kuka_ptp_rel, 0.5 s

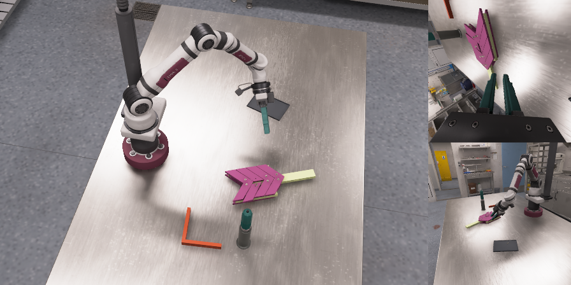R joints -36 47 92 -70 74 43, 433 108 106, 29 -62 -73, 3 76 -65, 15. Camera 445 -1022 1514, -11 59 -80, 98 19 1

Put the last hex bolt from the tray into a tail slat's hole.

PTP_REL {A1 -1.65, A2 1.74, A3 -8.47, A4 10.74, A5 2.90, A6 19.78}
